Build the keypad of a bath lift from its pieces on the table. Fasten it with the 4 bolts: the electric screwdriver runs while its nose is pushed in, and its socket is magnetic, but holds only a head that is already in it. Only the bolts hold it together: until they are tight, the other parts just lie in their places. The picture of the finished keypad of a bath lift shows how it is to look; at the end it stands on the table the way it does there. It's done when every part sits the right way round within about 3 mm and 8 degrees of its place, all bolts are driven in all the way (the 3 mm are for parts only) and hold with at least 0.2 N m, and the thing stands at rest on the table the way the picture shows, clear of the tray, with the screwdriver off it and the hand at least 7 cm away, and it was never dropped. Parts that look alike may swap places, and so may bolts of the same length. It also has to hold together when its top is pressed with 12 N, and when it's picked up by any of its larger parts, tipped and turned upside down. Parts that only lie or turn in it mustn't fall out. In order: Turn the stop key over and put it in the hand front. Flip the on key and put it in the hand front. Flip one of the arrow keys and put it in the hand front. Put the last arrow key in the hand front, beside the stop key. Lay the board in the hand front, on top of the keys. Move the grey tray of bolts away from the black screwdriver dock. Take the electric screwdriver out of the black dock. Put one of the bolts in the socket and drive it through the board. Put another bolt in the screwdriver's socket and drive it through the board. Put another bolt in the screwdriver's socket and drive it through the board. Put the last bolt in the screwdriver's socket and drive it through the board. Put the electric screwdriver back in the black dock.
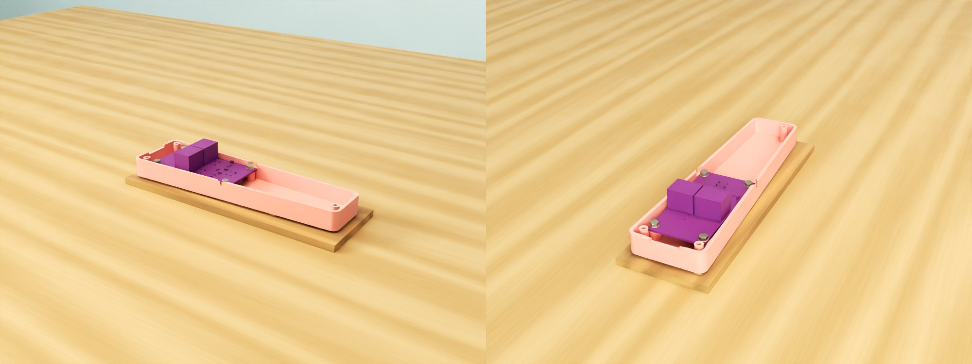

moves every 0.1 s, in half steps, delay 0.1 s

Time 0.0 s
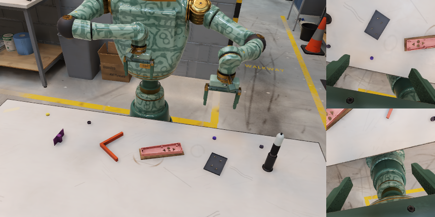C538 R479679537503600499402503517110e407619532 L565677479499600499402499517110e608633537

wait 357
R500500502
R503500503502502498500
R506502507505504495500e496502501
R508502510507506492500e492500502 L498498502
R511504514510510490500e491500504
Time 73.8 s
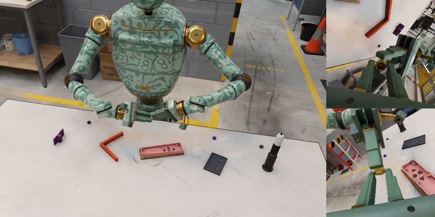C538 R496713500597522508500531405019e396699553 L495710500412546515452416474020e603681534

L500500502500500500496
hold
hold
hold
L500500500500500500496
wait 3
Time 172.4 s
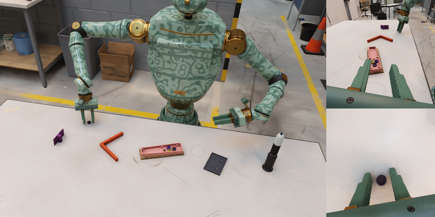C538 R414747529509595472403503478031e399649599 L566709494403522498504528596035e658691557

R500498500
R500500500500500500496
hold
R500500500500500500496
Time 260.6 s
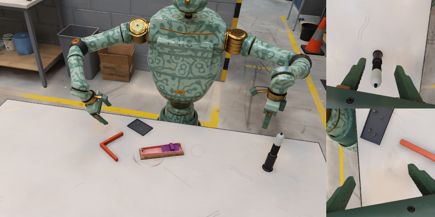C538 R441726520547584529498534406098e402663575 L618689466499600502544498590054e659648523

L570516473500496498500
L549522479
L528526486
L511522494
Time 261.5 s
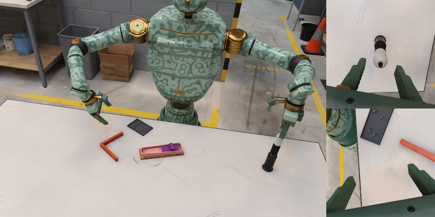C538 R441726520547584529498534406098e402663575 L630696461500600502543498590054e660650525

hold
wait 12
L500506502
L502514502
L500526502
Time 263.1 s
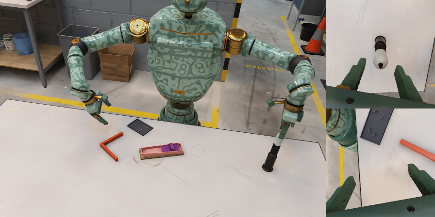C538 R441726520547584529498534406098e402663575 L630697461500600502543498590054e660651525

L498536500
L498544500498500500500
L500546500
L502540502
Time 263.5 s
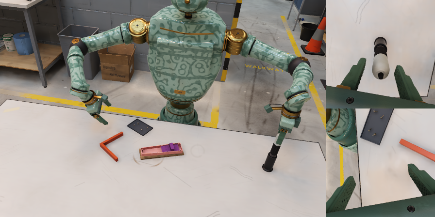C538 R441726520547584529498534406098e402663575 L630706461500600502543499590054e660654526

L500530500
L500518500
L500508502
hold
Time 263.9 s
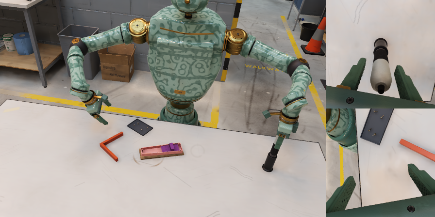C538 R441726520547584529498534406098e402663575 L630711461500600502543499590054e660655526

L500500502
L500500500500500500482
hold
hold
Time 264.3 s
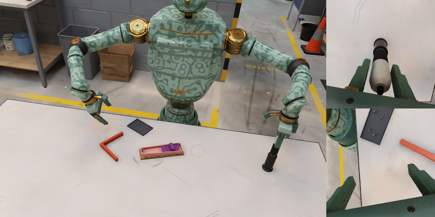C538 R441726520547584529498534406098e402663575 L630711461500600502543499590036e660656526

hold
L500498500500500500464
hold
hold
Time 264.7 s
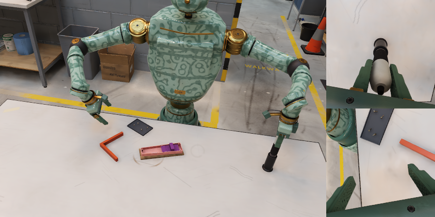C538 R441726520547584529498534406098e402663575 L630711461500600502543498590030e660656526

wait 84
R504498501498498500479 L500498502
R513498501494492501500 L500494502
R525498501488484503464 L500484502
R541500501481474506500 L500466502
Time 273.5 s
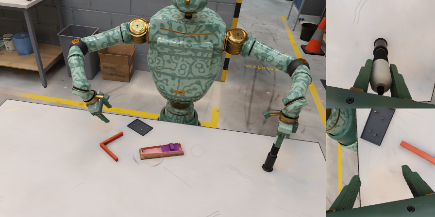C538 R444726520544585528503530404057e402663575 L630710461500600502543499590030e660655526

R555502500475464507479 L500450500
R566504500471456508500 L500436500
R571508499470452511486 L500428500
R573510499470452513500 L502424500
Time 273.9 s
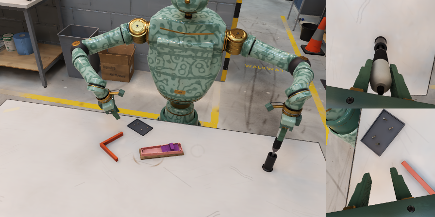C538 R457727520530593521531511406022e404667571 L630698461500600502543499590030e660651526

R574512501474450512500 L498422500
R574518501476448513500 L486424503
R572524501477448515500 L467434509
R574528501479448517500 L444454516
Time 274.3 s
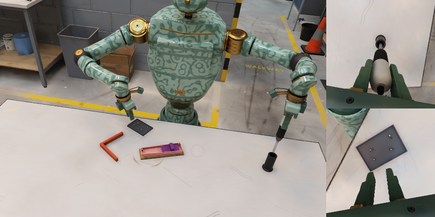C538 R473730519514598512563500423022e410675562 L627683462500600501543499590030e659646523

R572534501481450516500 L425472524
R563540499485456516500 L408486528
R551542501488464513500 L398496530
R533540501492476510500 L394498531
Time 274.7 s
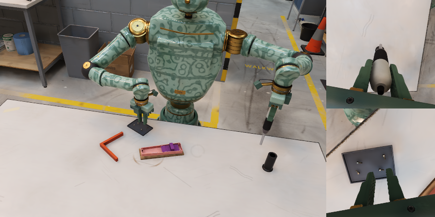C538 R487739519500600503585502447022e421684551 L609679467500600501543499590030e655644518

R519536502495488505500 L396500532500500502500
R507526503 L400498532
R500516502 L400498530
L398498530
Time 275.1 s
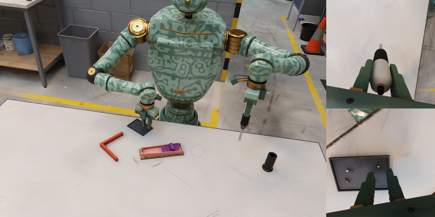C538 R489745519497600501588503452022e424688551 L588679473500600501543499590030e647642510

L396498530
L398498530e433494455
L398498530
L398498530
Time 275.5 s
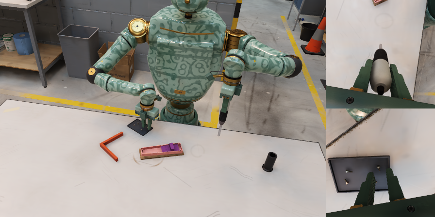C538 R489745519497600501588503452022e424688551 L566680479500600501543499590030e633640501

L400496532
L403496533
L414498529
L433498521
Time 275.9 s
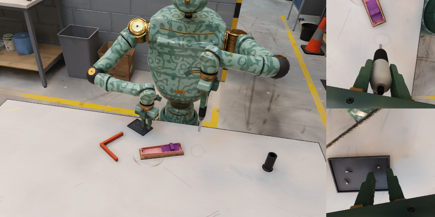C538 R489745519497600501588503452022e424688551 L545680486500600501543499591030e616637494

L454496514e459502488
L477498507
L492500502
hold
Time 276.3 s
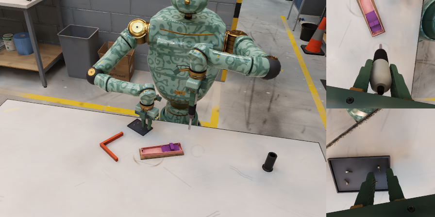C538 R489745519498600501588503452022e424688551 L539680487499600501543499590030e610637493

hold
hold
hold
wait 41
R500500500500498500489
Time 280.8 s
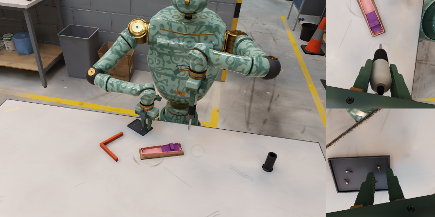C538 R489745519498600501588503452022e424688551 L539680487499600501543499590030e610637493

R500502500
R498506500
R498508500
R500508500
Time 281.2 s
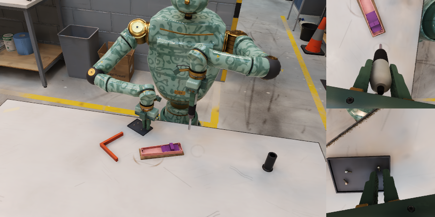C538 R489746519498600501588503453011e424689551 L539680487499600501543499590030e610637493

R500508500
R500508502
R500506502
R500498502
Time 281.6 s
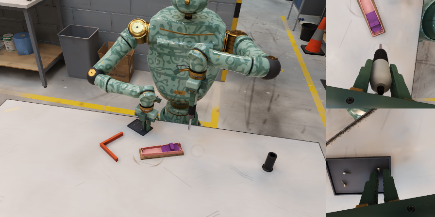C538 R489747518498600501588503453011e424690552 L539680487499600501543499590030e610637493

hold
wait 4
R500500500500500500489
hold
hold
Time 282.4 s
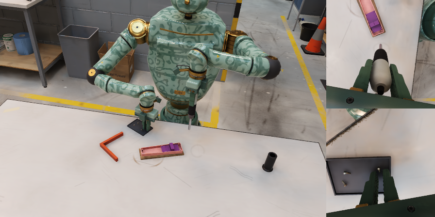C538 R489747518498600501588503453000e424689552 L539680487499600501543499590030e610637493

R502500502
hold
hold
hold
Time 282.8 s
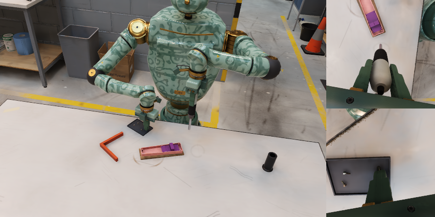C538 R489747519498600501588503453000e425690552 L539680487499600501543499590030e610637493

hold
hold
hold
hold
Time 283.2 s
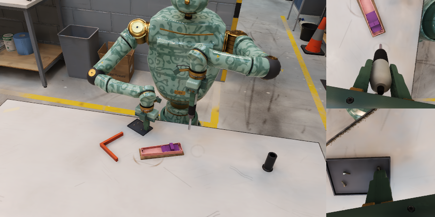C538 R489747519498600501588503453000e425690552 L539680487499600501543499590030e610637493

hold
hold
hold
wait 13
R500500502500500500514
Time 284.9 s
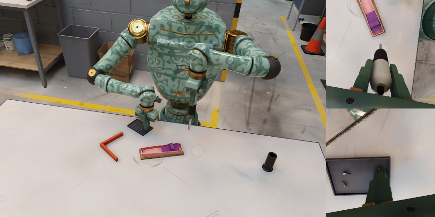C538 R489747519498600501588503453000e425690552 L539680487499600501543499590030e610637493

R500500502500500500511
R500500500
hold
R500498500500500500504
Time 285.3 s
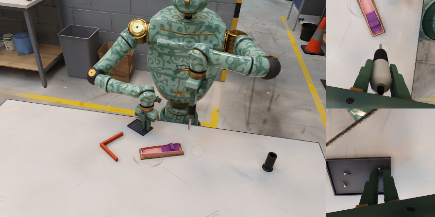C538 R489747519498600501588503453011e425689552 L539680487499600501543499590030e610637493

R500498500
R500494500500500500515
R500486500
R498478500
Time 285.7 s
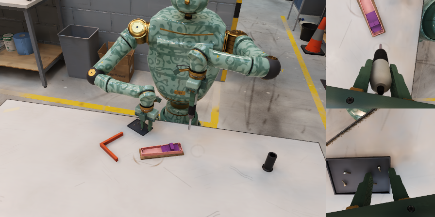C538 R489746519498600502588503453030e424689551 L539680487499600501543499590030e610637493

R498474500
R498474502
R498482502
R498490502
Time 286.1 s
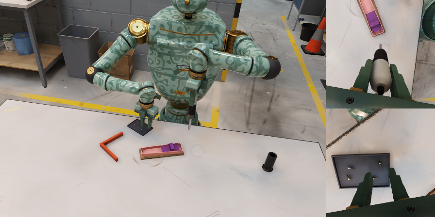C538 R489741519498600501588503453030e423686550 L539680487499600501543499590030e610637493

hold
hold
hold
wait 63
R502492500496500501492
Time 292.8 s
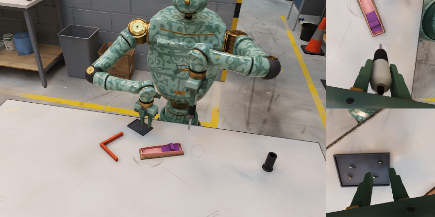C538 R488741519498600502588503453030e423686550 L539680487499600501543499590030e610637493

R502484502491500504500
R502480502482498510500
R502480502472494514500
R502494502469494517500
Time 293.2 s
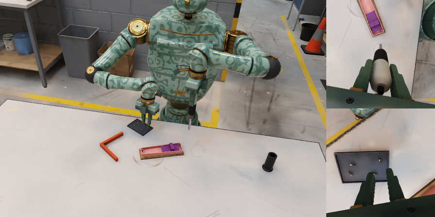C538 R489737519491599489589502454022e424685548 L539680487499600501543499590030e610637493

R502516502472496514500
R502530502480496510500
R502530500
R502522500497500503500
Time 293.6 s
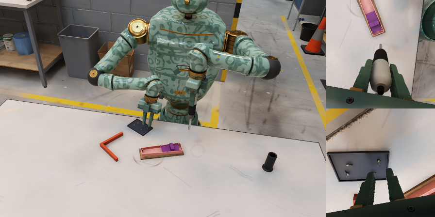C538 R489742519484595474590503456022e426690550 L539680487499600501543499590030e610637493

R500512500498500500500
R500504502
hold
hold
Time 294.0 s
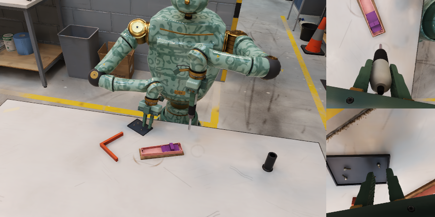C538 R489744519484595473590503456022e426691550 L539680487499600501543499590030e610637493

hold
hold
R500500500
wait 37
R500498502500500500489
R500502500500502500500
R500508500500506500500
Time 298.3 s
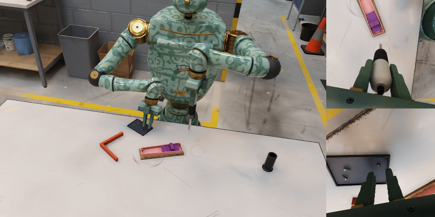C538 R489744519484595474590503456011e427691550 L539680487499600501543499590030e610637493

R500510500
R498508500
R498506502
R500506502
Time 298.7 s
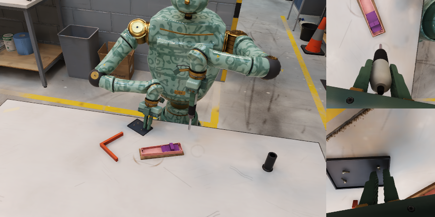C538 R489746519483595474589503454011e427692551 L539680487499600501543499590030e610637493

R502506502
R500504502
R500504502
R500498500
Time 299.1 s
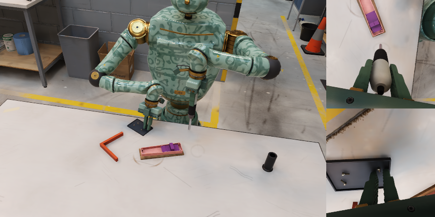C538 R489747519483595474589503454011e427692551 L539680487499600501543499590030e610637493

hold
hold
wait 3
R500500502500500500489
hold
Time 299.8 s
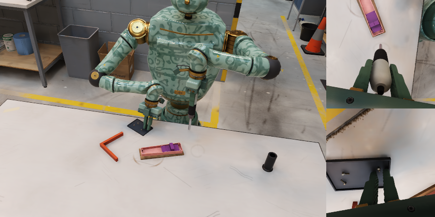C538 R489747518483595474589503454011e427692551 L539680487499600501543499590030e610637493

hold
hold
hold
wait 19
R500500500500500500514
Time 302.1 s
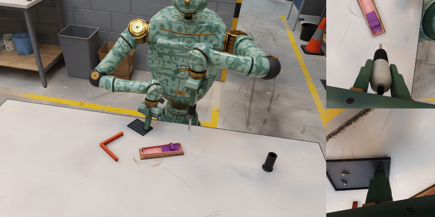C538 R489746519483595474589503454000e427692551 L539680487499600501543499590030e610637493

R500500500500500500511
hold
hold
hold
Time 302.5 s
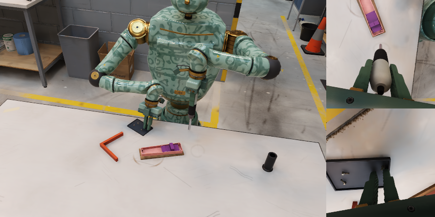C538 R489746518484595474589503454011e427692551 L539680487499600501543499590030e610637493

hold
R500498502500500500519
R500490502
R500480500
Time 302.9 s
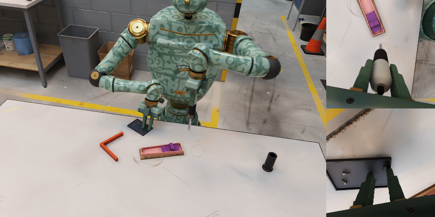C538 R489746519484595474589503454030e427691551 L539680487499600501543499590030e610637493

R500474500
R500472502
R500478502
R500486500
